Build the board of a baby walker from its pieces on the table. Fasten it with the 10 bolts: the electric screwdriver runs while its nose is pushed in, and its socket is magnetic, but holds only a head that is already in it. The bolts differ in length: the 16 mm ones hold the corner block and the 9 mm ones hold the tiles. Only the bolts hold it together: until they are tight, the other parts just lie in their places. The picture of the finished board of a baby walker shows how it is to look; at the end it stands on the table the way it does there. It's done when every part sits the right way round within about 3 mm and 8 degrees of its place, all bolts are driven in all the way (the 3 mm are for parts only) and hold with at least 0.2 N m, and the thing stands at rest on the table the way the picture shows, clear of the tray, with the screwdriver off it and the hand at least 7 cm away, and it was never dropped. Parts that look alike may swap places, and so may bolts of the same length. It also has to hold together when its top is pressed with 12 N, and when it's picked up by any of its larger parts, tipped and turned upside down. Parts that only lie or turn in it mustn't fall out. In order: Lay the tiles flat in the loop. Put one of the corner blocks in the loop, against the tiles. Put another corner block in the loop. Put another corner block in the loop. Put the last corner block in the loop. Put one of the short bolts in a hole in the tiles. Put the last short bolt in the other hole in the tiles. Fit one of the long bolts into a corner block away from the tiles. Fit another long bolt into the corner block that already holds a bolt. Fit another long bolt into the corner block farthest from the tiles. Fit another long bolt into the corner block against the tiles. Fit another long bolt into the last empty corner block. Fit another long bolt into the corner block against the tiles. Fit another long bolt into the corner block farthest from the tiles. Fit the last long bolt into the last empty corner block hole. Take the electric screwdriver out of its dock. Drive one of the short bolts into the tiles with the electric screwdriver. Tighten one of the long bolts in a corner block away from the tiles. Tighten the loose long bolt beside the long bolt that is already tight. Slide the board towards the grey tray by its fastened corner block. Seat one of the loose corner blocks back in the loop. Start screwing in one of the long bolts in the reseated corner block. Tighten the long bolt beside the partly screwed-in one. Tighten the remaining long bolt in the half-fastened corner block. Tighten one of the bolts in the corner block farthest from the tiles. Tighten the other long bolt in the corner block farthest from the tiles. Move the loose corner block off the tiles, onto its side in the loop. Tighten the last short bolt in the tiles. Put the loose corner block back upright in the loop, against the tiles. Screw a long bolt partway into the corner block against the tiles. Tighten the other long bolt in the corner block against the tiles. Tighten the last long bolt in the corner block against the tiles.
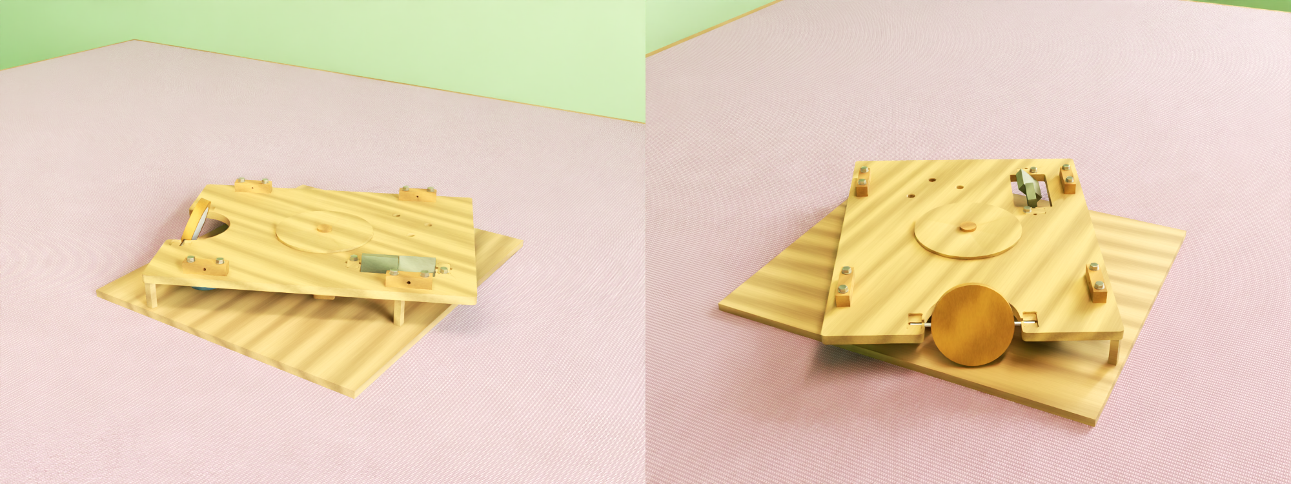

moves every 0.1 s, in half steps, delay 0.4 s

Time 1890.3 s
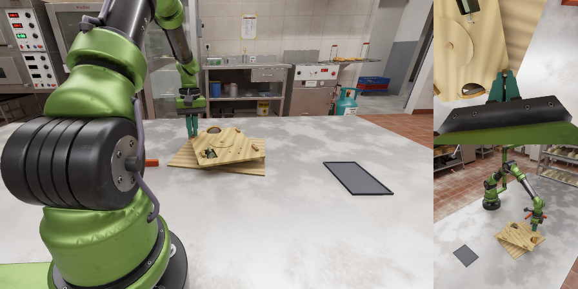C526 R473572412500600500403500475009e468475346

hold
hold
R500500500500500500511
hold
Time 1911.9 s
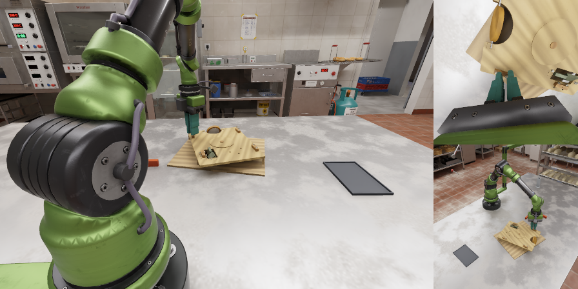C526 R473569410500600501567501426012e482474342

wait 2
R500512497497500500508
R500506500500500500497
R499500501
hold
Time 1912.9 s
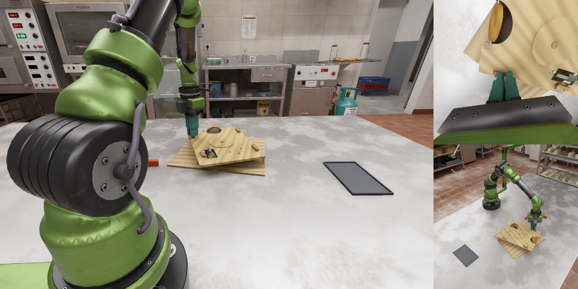C526 R473571409500600500567500425007e482474342

hold
hold
hold
hold
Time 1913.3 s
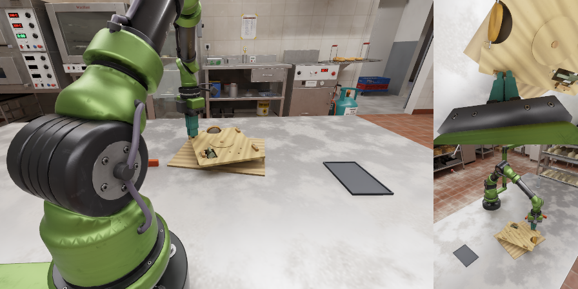C526 R473571409500600500566500425007e482474342

hold
hold
hold
hold
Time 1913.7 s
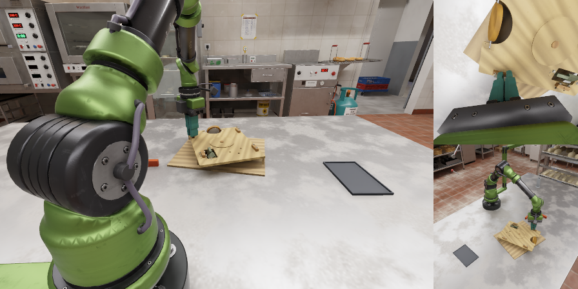C526 R473571409500600500566500425007e482474342

hold
hold
R500500500500500500514
R500500500500500500503
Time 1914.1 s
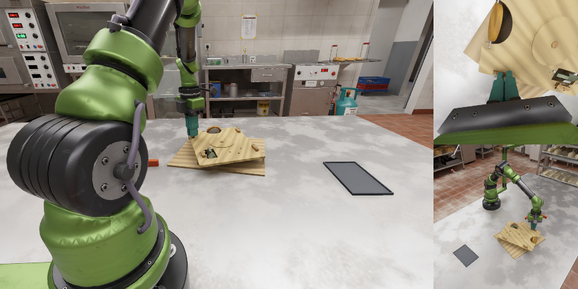C526 R473571409500600500566500425007e482474342

hold
hold
hold
R496498502500500500497
hold
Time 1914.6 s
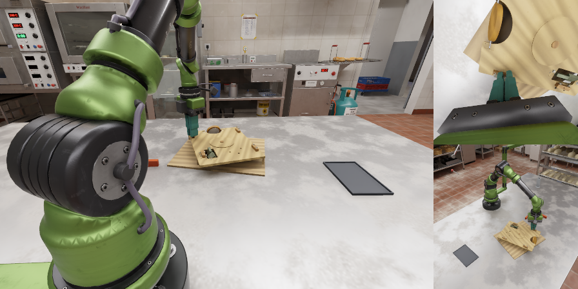C526 R473571409500600500566500425007e482474342

hold
hold
R500500500500500500497
hold
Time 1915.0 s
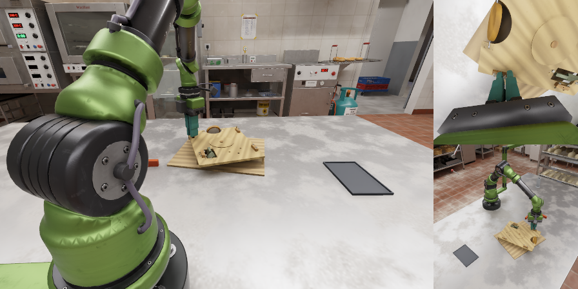C526 R473571409500600500566500425009e481474343

hold
R500500500500500500497
hold
R500500500500500500497
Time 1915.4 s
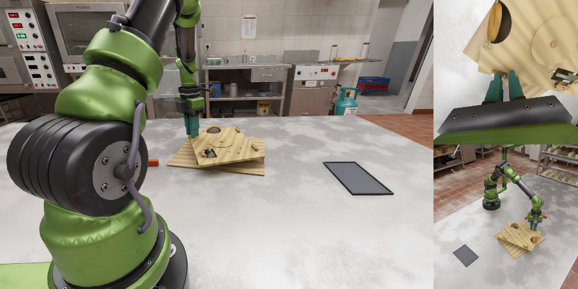C526 R473571409500600500566500425017e481474343

R501498501
R501494501
R501490501
R501492501
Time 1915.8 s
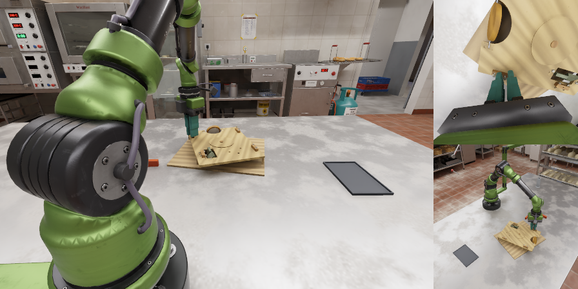C526 R473571409500600500566500425007e481474343

hold
R501500499500500500505
hold
R500500500
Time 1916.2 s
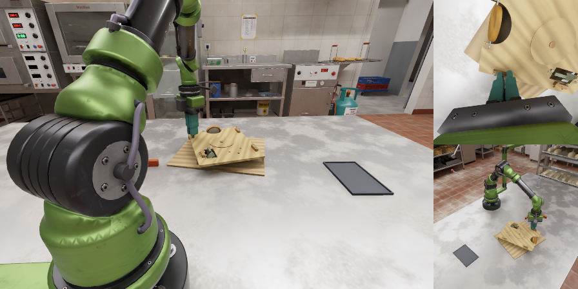C526 R473569410500600500566500425008e481474342

hold
R500500500500500500497
hold
hold
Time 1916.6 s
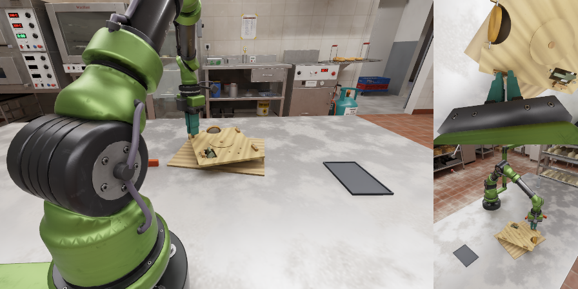C526 R474569410500600500566500425013e481474342

hold
hold
hold
R499500501
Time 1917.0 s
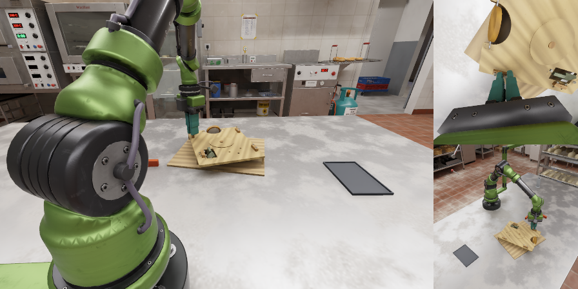C526 R474569410500600500566500425009e481474342

hold
R499500501
hold
hold
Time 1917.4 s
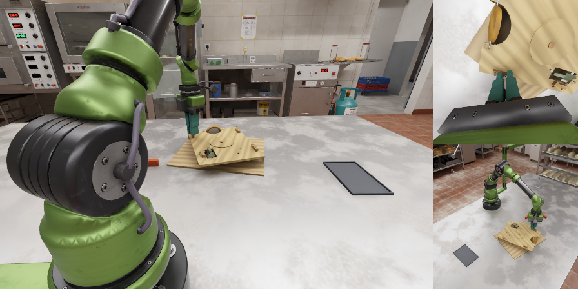C526 R474569410500600500566500425009e481474342

hold
hold
hold
R499498499
R500498497
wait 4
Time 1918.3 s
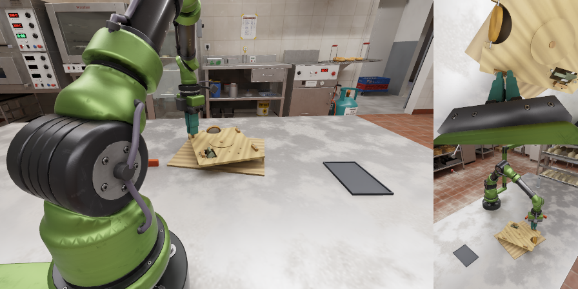C526 R473569410500600500566500425009e481474342

hold
R500500500500500500497
hold
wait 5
R500500500500500500496
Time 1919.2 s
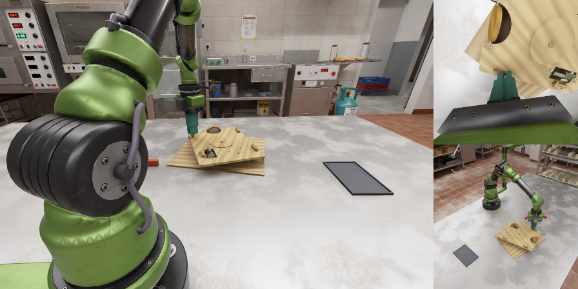C526 R473569410500600500566500425005e481474342

hold
hold
R500500500500500500508
hold
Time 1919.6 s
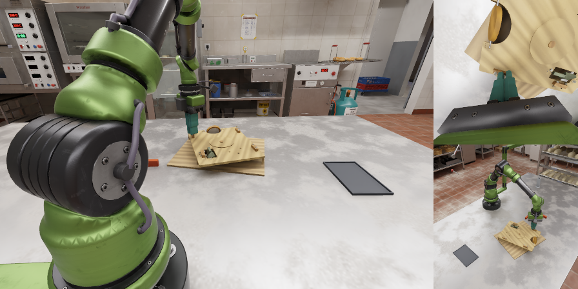C526 R473569409500600500566500425005e481474342

hold
hold
hold
hold
hold
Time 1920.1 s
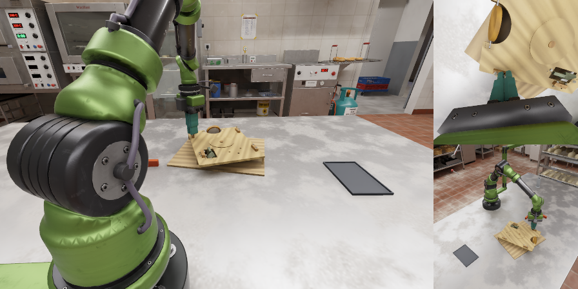C526 R473569410500600500566500425005e481474342

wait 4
R499502501
R499504501500516500500
R501504501500538500500
R501502501500568500500
R503502500500594500500
R501502499500608500500
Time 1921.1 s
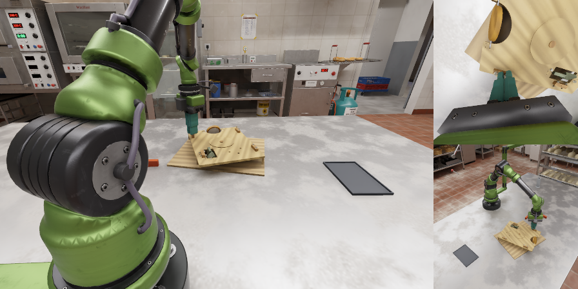C526 R473569410500600500565500424005e481474342

R501502499500610500500
R500500500500610500500e482496502
R500500500499610499500
R500500500499612499500
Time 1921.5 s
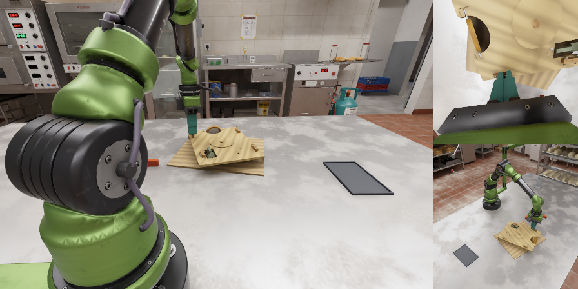C526 R473569410500600500516500401005e479473342

R499500499500612500500
R499500499500610500500
R500498500499610499500
R500500500499612499500
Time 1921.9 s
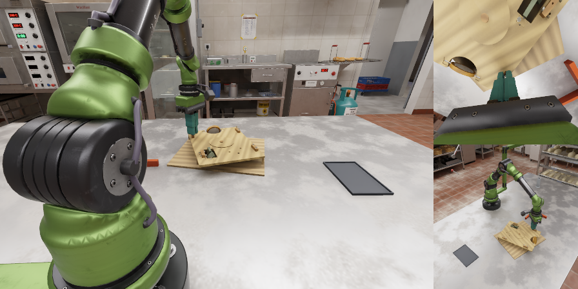C526 R473569410500600500439499421005e474473343

R500500500500612500500
R500500500500610500500
R500500500500610500500
R500500500500610500500
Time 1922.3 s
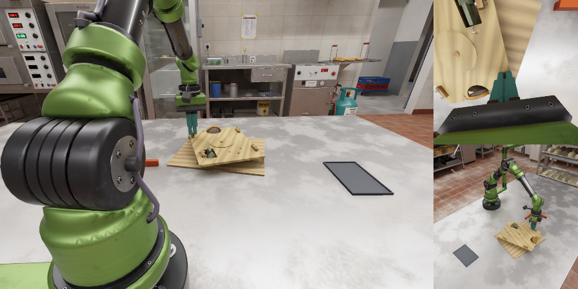C526 R473569410500600500400500490005e469472343

R501498499500612500500
R501498499500612500500
R501500499500610500500
R501500501500610500500
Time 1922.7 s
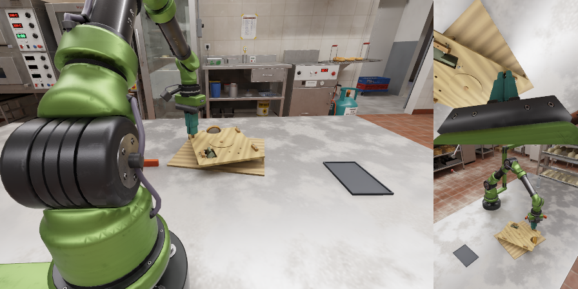C526 R473569410500600500425500566005e463472343

R501500501500612500500
R501500501499612499500
R500500500499610499500
R500500500501610499500
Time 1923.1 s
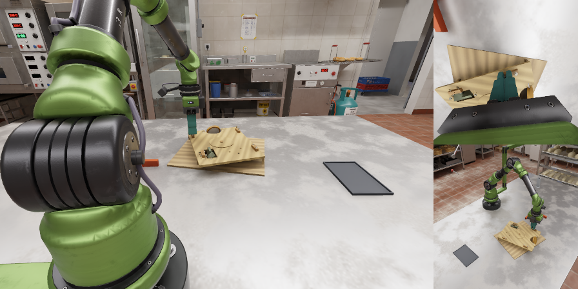C526 R473569410500600500496500600005e457473344

R501500499501610499500
R501500499500610500500
R503500500499612499500
R501500501499612499500
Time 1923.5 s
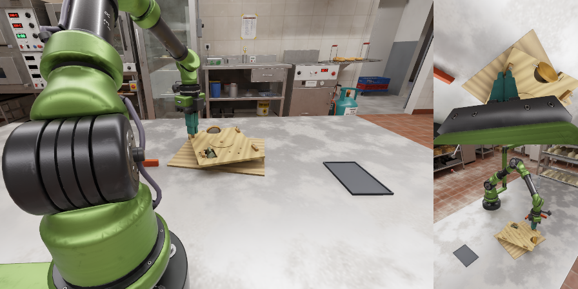C526 R473569410500600500571500571005e450475345

R500500500500610500500
R500500500500594500500
R501500499500572500500
R500500500500542500500
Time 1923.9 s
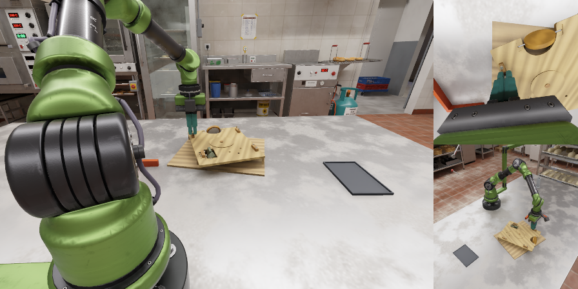C526 R473569410500600500600500497005e443479346

hold
hold
R500500500500500500500
hold
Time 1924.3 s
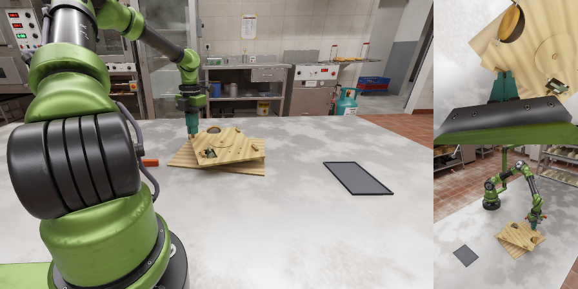C526 R473569410500600500579500439005e437483347

R500500500500500500514
R500500500500500500504
hold
hold
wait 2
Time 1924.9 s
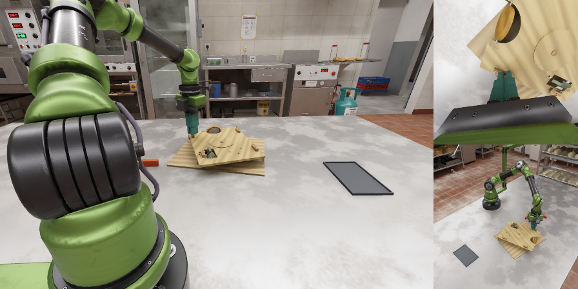C526 R473569410500600500577500436005e437483347

hold
hold
hold
hold
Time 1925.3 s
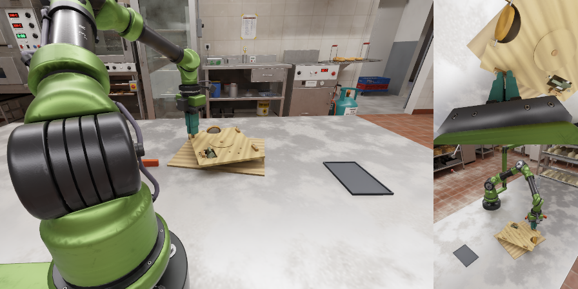C526 R473569410500600500577500436008e437483347

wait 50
R500496500
R500492500
R500488503500494500504
R497486506500486500500
R496486510500476500500
R496490516500464500500
R497496519500458500500
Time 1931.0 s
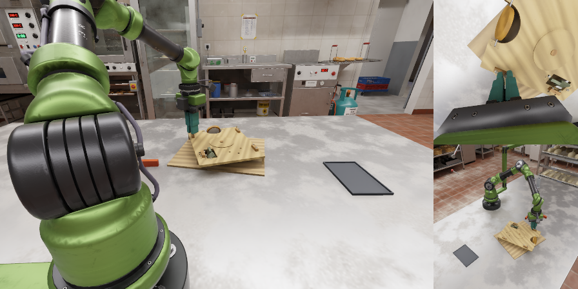C526 R473568410500600500577500437008e437483347

R495502520500458500500
R496508516500464500500
R496510510500476500500
R499506504500486500500
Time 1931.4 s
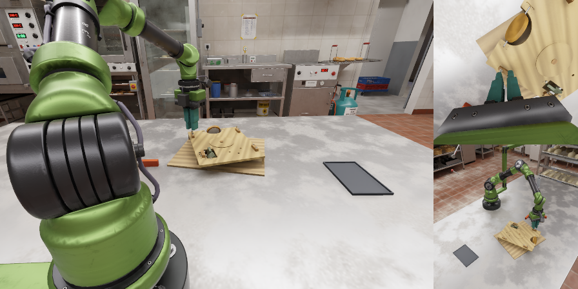C526 R473566412500600500589500454012e439482347

R500504503
hold
R500500500
hold
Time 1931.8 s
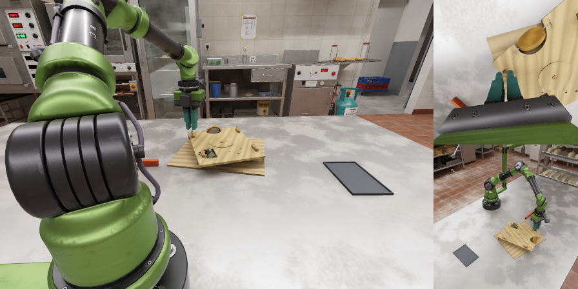C526 R472567415500600500597500475012e441483349

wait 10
R500502500
R499504499
R499508499
R499508499
hold
R497502500
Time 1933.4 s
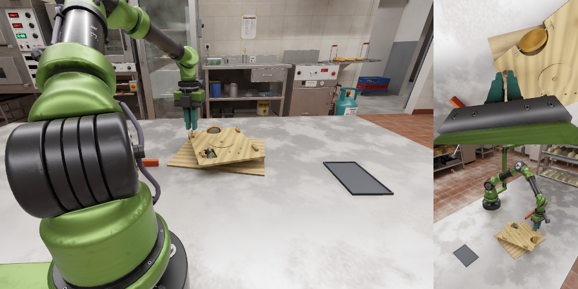C526 R472567416500600500597500477012e441483349

hold
hold
hold
hold
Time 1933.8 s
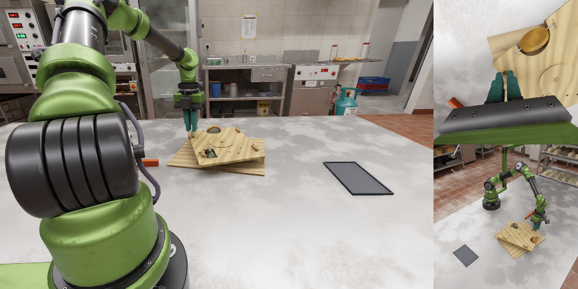C526 R472569415500600500597500477012e441484349

hold
R501500501
hold
R501500501
R501500501
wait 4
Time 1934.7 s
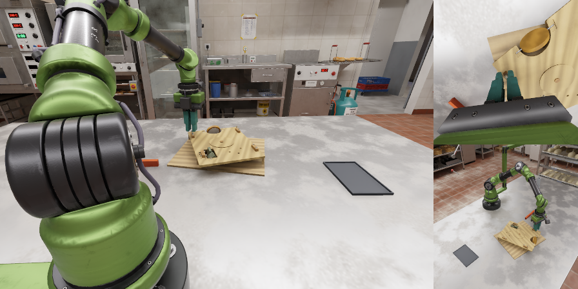C526 R472569416500600500597500477012e441484350

hold
R500500497
hold
R499500499
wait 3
R500500500500500500497
R500500500500500500508
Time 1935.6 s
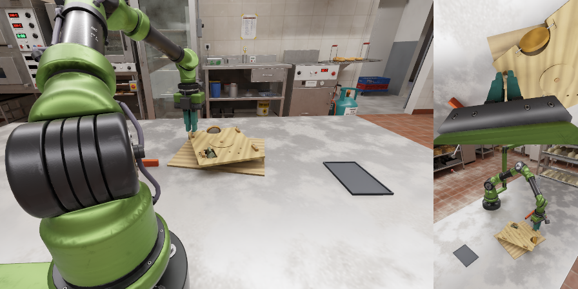C526 R472569415500600500597500477012e441484349

hold
hold
hold
R500500500500500500497
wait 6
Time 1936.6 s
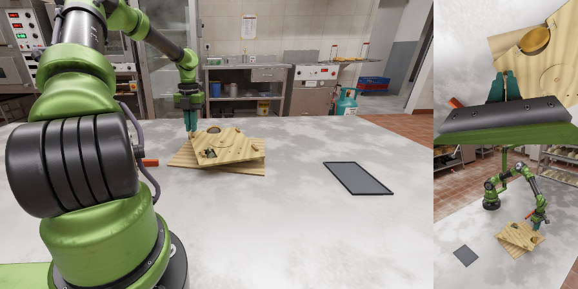C526 R472569415500600500597500477010e441484349

hold
hold
hold
hold
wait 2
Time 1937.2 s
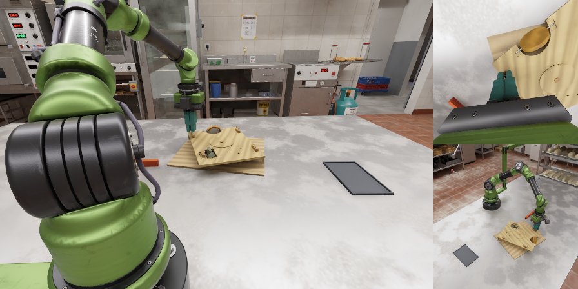C526 R472569415500600500597500477006e441484349

hold
hold
hold
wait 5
R499500501500496500500
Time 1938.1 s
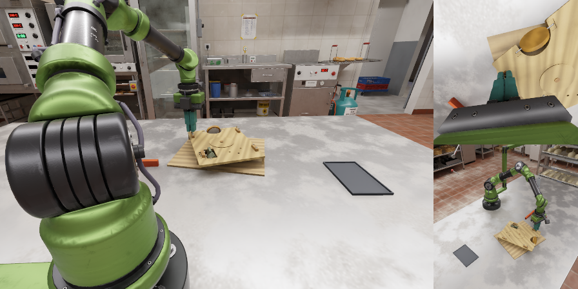C526 R472569415500600500597500477006e441484349

R499502501500478500500
R499502501500456500497
R499502501500426500500
R499502501500402500500
R500502500501390501507
R500500500501388501500
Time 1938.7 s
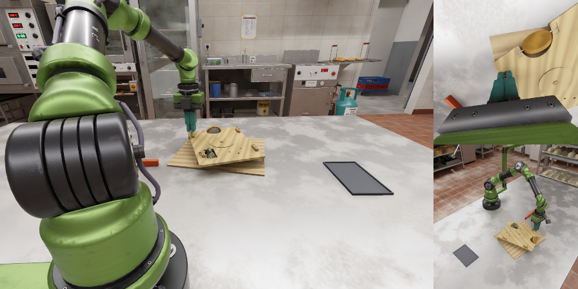C526 R472569415500600500599500487005e441483349

R500502500501388501500
R500502500500388500500
R499502499500388500500
R499502499500388500500
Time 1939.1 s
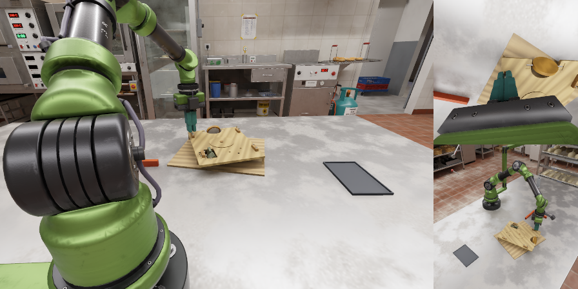C526 R472569415500600500583500556005e447480349

R500502497499388501500
R501500499499388501500
R501500499499388501500
R500500500500388500500
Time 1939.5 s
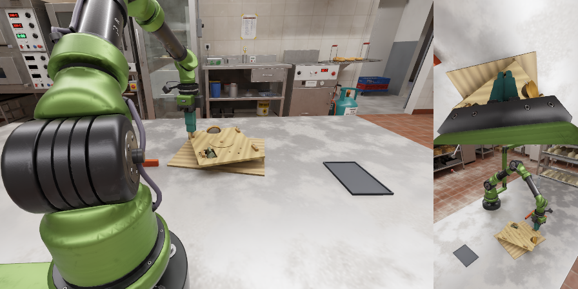C526 R472569415500600500516500599005e453478348

R500500500500388500500
R501500501500388500500
R501500501500388500500
R500500503500388500500
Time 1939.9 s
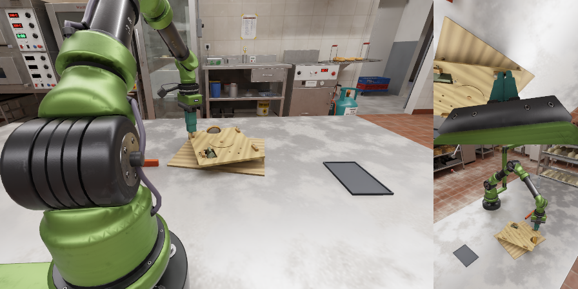C526 R472569415500600500438500578005e460476347

R500500503500388500500
R500502503501390501500
R499502501501408501500
R497500500500432500514
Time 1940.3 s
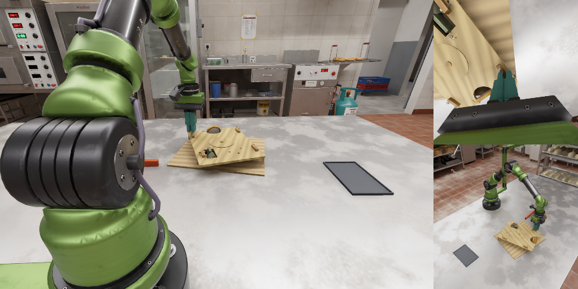C526 R472569415500600500400500507005e465476347

R497500500500462500507
hold
hold
R500500500500500500500
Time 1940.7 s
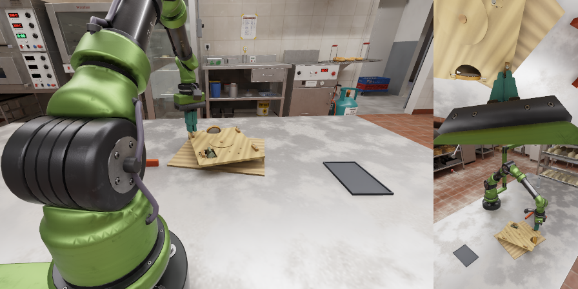C526 R472569415500600499421500439005e471476346

R500498500
R500494500500498500500
R500496500500482500500
R500498500500458500500
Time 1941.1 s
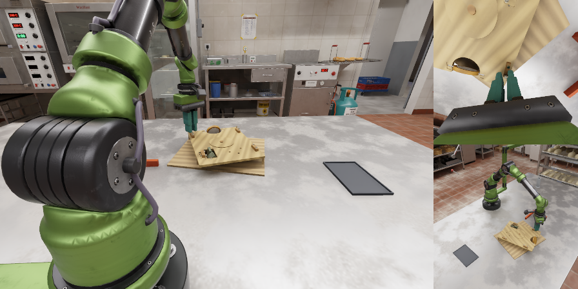C526 R471569415500600499428500431012e472476346

R500502500500430500500
R500502500500408500500
R500500500500396500500
R501498501500392500500
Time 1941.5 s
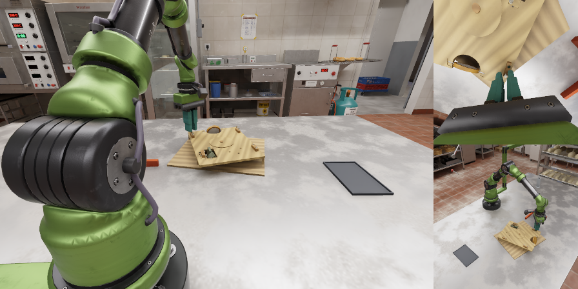C526 R471568415500600499435500424012e472476346

R501500501500392500500
R500500500500396500500
R501500499500414500500
R501500499500436500500
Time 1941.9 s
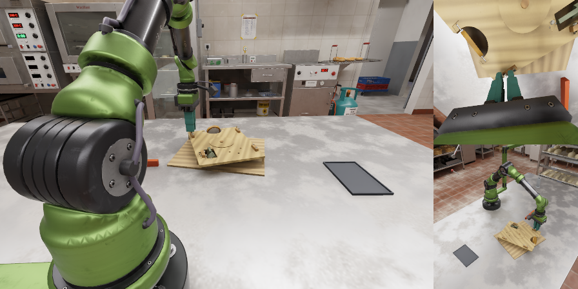C526 R471568415500600500497500400012e476476346

R500504500499464501500
R500506500
R500504500
R500502500
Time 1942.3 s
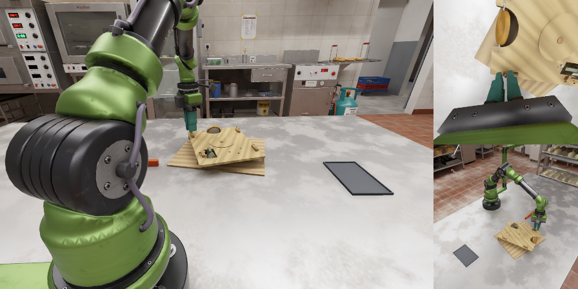C526 R472568415501600500561500421012e480477346

hold
hold
hold
hold
